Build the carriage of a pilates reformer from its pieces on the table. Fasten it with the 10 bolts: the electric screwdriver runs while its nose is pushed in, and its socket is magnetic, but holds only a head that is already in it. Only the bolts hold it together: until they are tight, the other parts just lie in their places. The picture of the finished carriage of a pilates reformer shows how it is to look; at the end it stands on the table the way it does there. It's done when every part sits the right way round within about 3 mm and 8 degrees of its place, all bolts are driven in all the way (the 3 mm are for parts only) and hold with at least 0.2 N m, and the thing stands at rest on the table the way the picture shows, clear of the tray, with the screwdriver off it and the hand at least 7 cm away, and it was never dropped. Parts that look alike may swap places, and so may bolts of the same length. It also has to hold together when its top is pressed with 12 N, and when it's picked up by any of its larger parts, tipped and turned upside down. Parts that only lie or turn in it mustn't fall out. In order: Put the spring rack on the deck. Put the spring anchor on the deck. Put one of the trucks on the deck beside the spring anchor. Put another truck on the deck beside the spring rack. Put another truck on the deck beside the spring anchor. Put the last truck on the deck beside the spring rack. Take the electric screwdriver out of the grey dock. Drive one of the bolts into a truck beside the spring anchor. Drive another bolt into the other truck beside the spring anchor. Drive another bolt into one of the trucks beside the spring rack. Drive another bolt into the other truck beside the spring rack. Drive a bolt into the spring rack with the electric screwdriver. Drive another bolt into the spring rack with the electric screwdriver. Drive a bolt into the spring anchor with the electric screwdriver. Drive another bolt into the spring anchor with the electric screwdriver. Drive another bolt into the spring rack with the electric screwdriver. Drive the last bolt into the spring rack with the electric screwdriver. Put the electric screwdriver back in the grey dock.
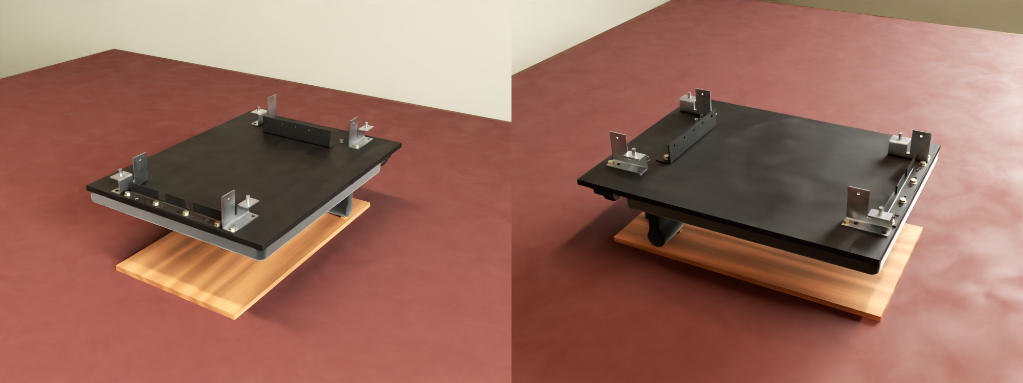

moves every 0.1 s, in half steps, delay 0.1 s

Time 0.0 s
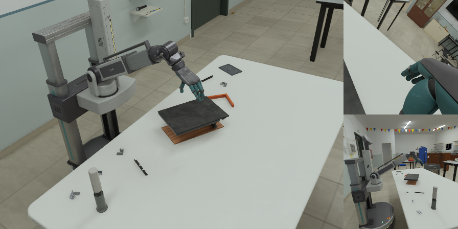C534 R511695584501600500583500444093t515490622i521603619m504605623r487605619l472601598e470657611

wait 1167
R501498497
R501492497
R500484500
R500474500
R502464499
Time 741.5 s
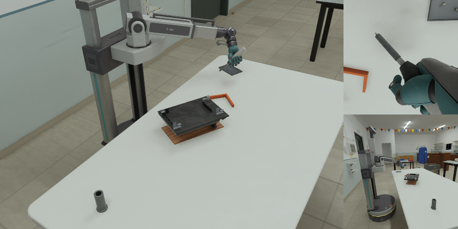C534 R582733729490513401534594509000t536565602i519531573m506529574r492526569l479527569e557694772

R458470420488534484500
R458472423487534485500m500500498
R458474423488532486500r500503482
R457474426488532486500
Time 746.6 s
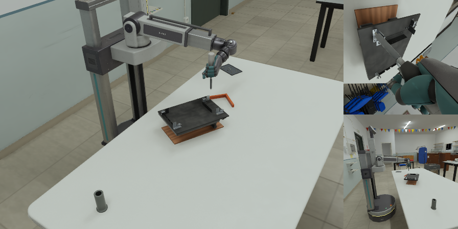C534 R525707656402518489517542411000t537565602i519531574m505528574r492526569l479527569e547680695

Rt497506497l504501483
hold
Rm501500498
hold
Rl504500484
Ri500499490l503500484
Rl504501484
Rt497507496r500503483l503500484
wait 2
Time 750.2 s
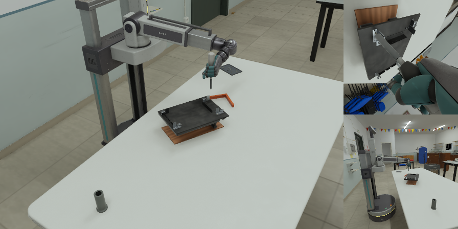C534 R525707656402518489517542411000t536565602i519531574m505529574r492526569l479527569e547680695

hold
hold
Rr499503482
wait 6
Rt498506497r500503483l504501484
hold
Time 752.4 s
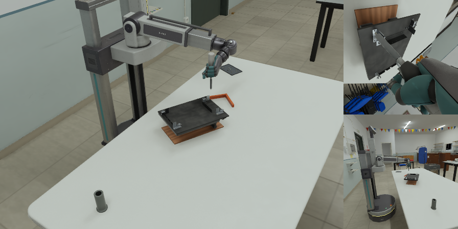C534 R525707656402518489517542411000t537565602i519531574m506529574r492526569l479527569e547680695

hold
hold
Rt497506497m500499498
hold
hold
Rm499500498r501503482
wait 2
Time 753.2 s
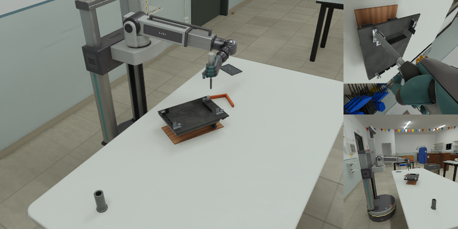C534 R525707656402518489517542411000t537565602i519531574m505529574r492526569l479527569e547680695

hold
hold
hold
Rm501500498r500503483
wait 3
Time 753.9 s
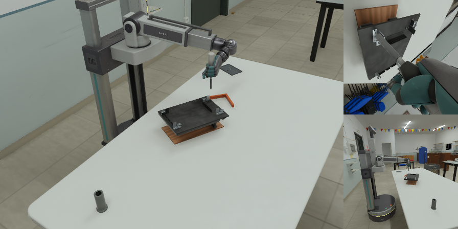C534 R525707656402518489517542411000t537565602i519531574m506529574r492526569l479527569e547680695

hold
R495498491
R489498481l504501485
R481504467t498507496
R473514458501500497500
R478526466
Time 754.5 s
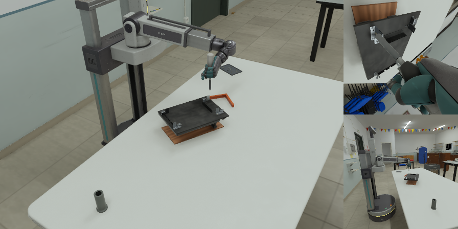C534 R523708652402518489517542411000t537565602i519532574m506529574r492526569l480527569e545681692

R490536483
R500536496l503501484
R502528499r499503482
R500518500
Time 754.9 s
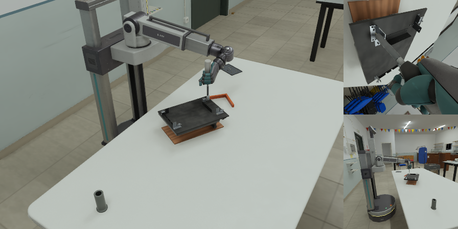C534 R520714648402518490517542411000t537565602i519532574m506529574r492526569l480527569e542686688

hold
hold
R501498497i501498490m500500499
hold
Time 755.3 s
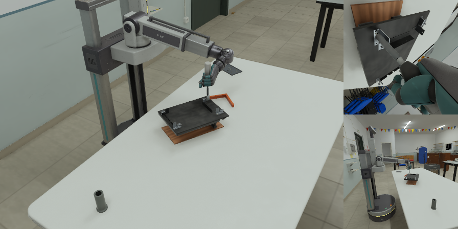C534 R520717648402518489517542411000t537565602i519531574m506529574r491526569l480527569e542688688

Rl502501484
Rr500503483l503501484
Rl502500484
Rt497507495
hold
Rl503501484
Rm499499498
hold
Rt497506497l503501484
hold
Rm500500498
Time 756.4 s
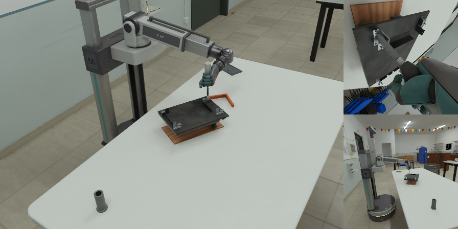C534 R520717648402518489518542411000t536566601i519531574m505528574r492526569l479527569e542688688

Ri500499490
Rm501500498
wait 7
Rr501503482
hold
hold
Rm500501499
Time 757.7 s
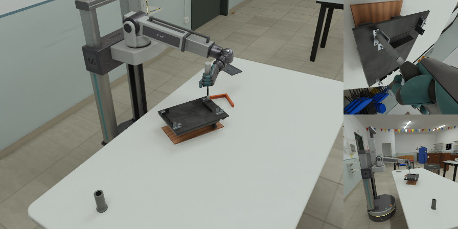C534 R520717648402518489518542411000t536565602i519531573m506529574r492526569l479527569e542688688

hold
hold
Rt498506497m500500498
Rr500503483
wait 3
Rl504501483
hold
hold
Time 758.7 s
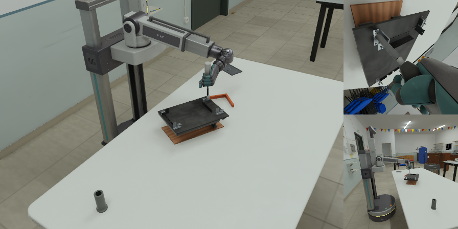C534 R520717648402518489518542411000t537565602i519531573m505529574r492526569l480527569e542688688

Ri501499491l503500483
Rm500499498l503500484
Rt498507496
Rr499503482
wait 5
Rt497507495
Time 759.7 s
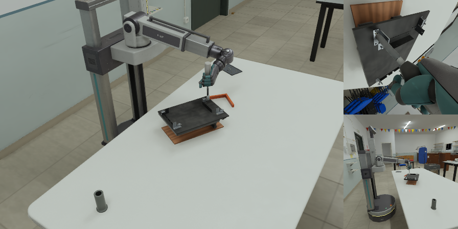C534 R520717648402518489518542411000t537565602i519531574m505529574r491526569l479527569e542688688

Rr500503483
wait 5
Rt497506497i500499490m500500498
R501500497
R501502495
R503502494
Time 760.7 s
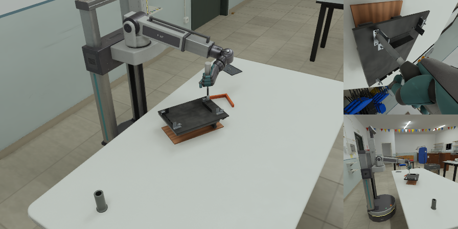C534 R520717648402518489518542411000t536565602i519531573m505529574r492526569l479527569e542688688

R502500496
Rm501500498
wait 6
Rm500500498r501503483
hold
hold
hold
hold
Rm499500498
R499502498r500503482
R499506498i501499491
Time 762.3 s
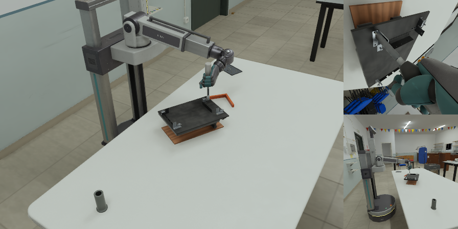C534 R520717647402518489518542411000t536565602i519531573m506529574r492526569l479527569e543689688

R500506500
R502506499t498506496
R501506497
R499504498m501501498
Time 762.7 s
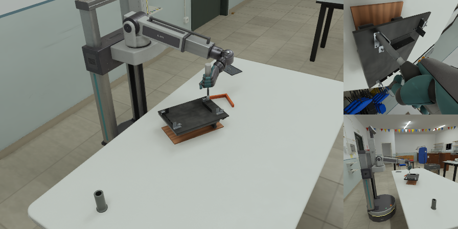C534 R520719647402518489518542411000t536565602i519531574m505529574r492526569l479527569e543690688

R500504500t498506497
R500506500
hold
R501504497m500500498
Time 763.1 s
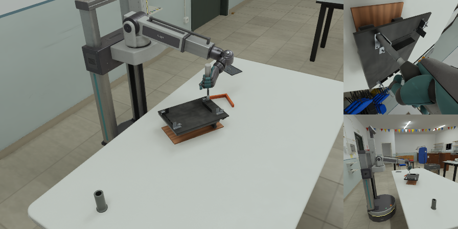C534 R520719647402519490518542411000t537565602i519531574m506529574r492526569l479527569e543690688

R501504497
R502506499
hold
Rm500499498r500503483
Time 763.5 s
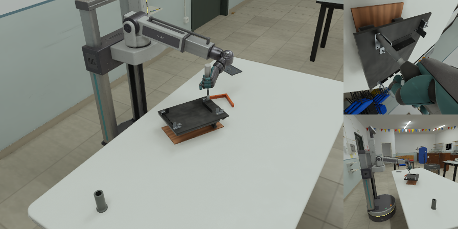C534 R520720647402520490518542411000t537565602i519531574m506529574r492526569l479527569e543690688

hold
R502506499i500499490
hold
hold
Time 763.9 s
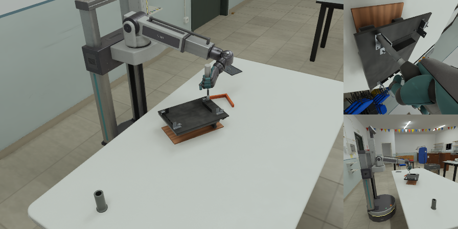C534 R520720647403520490518542411000t537565602i519531574m505529574r492526569l479527569e543691688

hold
hold
R501506497
hold
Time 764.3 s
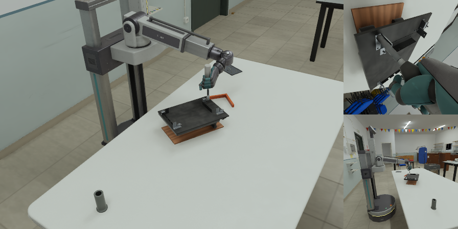C534 R520720647403520490518542411000t537565602i519531574m505529574r492526569l479527569e543691688

Rt497507496
R502504499
R502506499
hold
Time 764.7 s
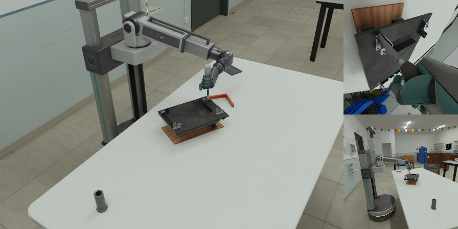C534 R520720647403520490518542411000t536565602i519531574m505529574r492526569l479527569e542691688

hold
hold
hold
R503506498
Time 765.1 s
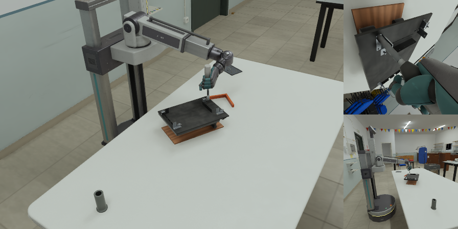C534 R520721647403520490518542411000t536565602i519531574m505529574r492526569l479527569e542691688

Rm501500499l504501484
hold
Rl503500484
R502506499l503501484
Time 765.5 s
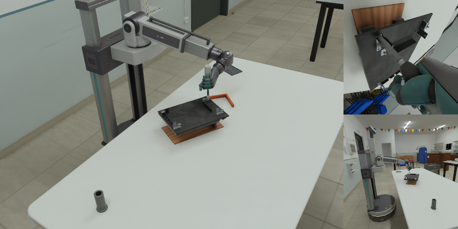C534 R520721647403520490518542411000t536565602i519531574m506529574r492526569l479527569e543691688

hold
Rm500500498
Ri501499490
R501506497
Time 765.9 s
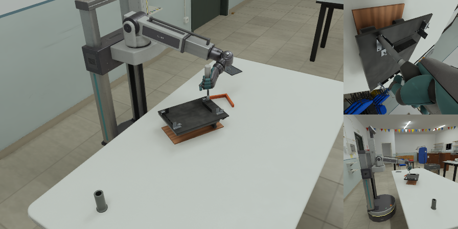C534 R520721647403520489518542411000t536565602i519532574m506529574r492526569l479527569e542691688

hold
hold
Rm499500498
Rt498507495
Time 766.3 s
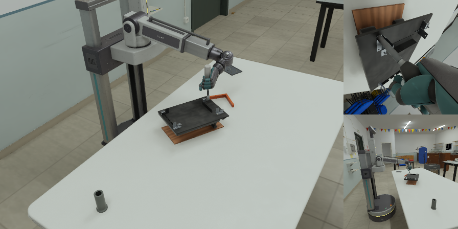C534 R520721647403520490518542411000t536565602i519531574m506529574r492526569l479527569e542691688

hold
hold
hold
hold
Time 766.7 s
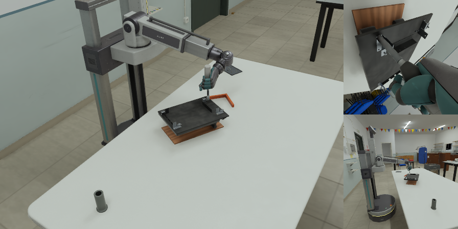C534 R520721647403520490518542411000t536566601i519531574m505529574r492526569l479527569e542691688

hold
Rm501500498l504501484
Rt498506497
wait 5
Rl503501484
hold
hold
Rm500499498
hold
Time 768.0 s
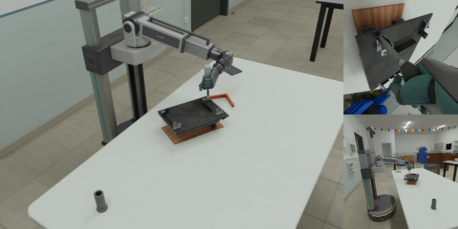C534 R520721647403520490518542411000t537565602i519531574m506529574r492526569l479527569e542691688

hold
Rm499500498
Rt497507496
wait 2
Rm500500498
R503504498
R503500498
R502498499
R501496497m501500498
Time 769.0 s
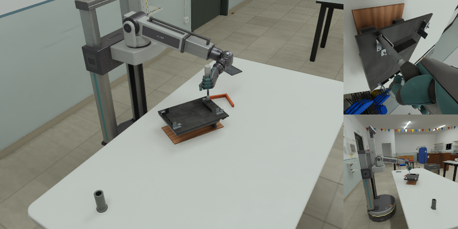C534 R520721647403520490518542411000t536565602i519531574m505529574r492526569l479527569e543691688

R501496497t498507496
R502494499
R502492499
R502490499l503500485
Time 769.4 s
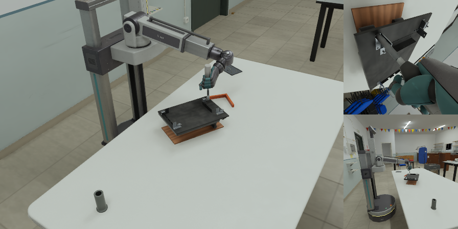C534 R520720647402519490518542411000t537565602i519531574m506529574r492526569l479527569e543690688

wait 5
Rm499500498
hold
hold
R499498498
R499494498
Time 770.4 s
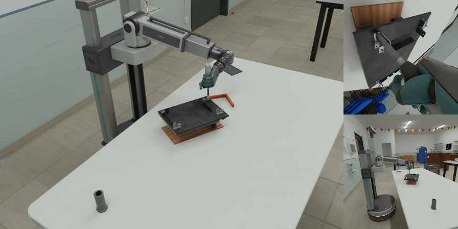C534 R520719647402518489518542411000t537565602i519531574m505529574r492526569l479527569e543690688

R498490501m500500498
R499482503
R499474503
R501462506
